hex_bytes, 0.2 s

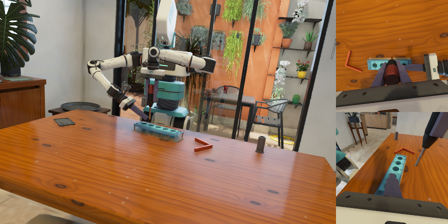R -100 406 1486, 84 52 -16, -23 7 -97, 0. L -71 266 1387, 1 100 2, -94 1 33, 34. Base. Camera 500, 2 23 97, 100 -10 0

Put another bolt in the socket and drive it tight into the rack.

7628696837BC733B1FE7F9948CA718800800800FFF800800800
